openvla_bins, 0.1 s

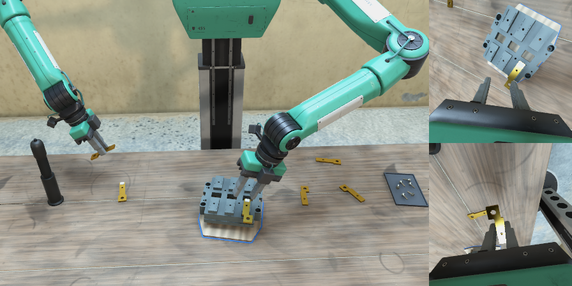R -352 18 1228, 41 72 56, -3 -60 80, 17. L 81 130 1025, -39 75 54, 90 18 39, 41. Camera 864, 0 -80 -60

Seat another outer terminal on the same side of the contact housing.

144 126 117 125 135 113 1 125 121 130 137 105 134 98
